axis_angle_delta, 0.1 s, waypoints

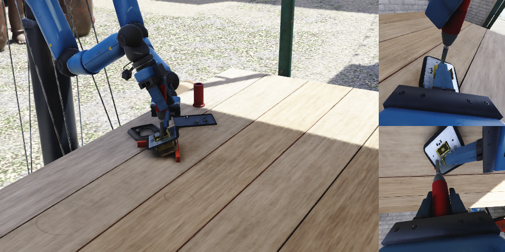R 646 -258 178, 50 6 -87, -16 99 -3, 38. L 612 -227 80, 45 -81 -38, -87 -49 0, 0. Base. Camera 1513 -1474 740, -50 77 -39, 84 53 -2

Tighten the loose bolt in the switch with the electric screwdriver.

right position: 0.3 0.0 -1.9; rotation: 0.84 0.46 -0.29 1.1; gripper: 2.8
left position: 0.0 -0.1 -1.7; rotation: 0.67 0.70 -0.26 1.3
base: 0.0 0.0 0.0
